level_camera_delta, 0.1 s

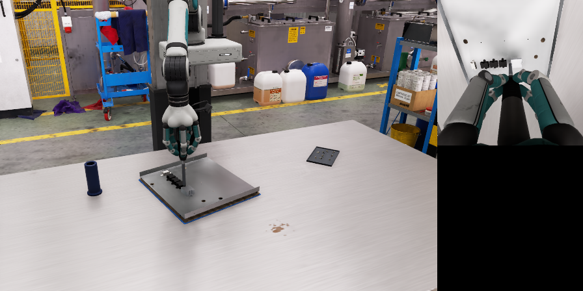R -112 492 1080, 3 100 0, -39 1 -92, 22, tips 0 -18 146, 20 -6 147, 11 17 147, -11 15 146, -16 -5 146. Base. Camera 650, 0 40 91, 100 0 0

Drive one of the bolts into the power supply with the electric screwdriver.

R500504501500500500498t501527482i462517466m479462463r526470467l528512479 B500500500
